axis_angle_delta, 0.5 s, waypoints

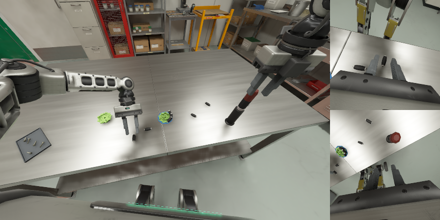R 405 -259 270, 0 0 -100, 0 -100 0, 34. L 349 176 48, -68 -19 -71, -26 96 0, 34. Base. Head 5 50. Camera 117 7 493, 64 6 -77, 9 -100 0

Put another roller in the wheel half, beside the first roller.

right position: 0.0 0.0 0.0
left position: -0.1 0.1 -3.4; rotation: 0.00 0.03 -1.00 3.5
base: 0.0 0.0 0.0
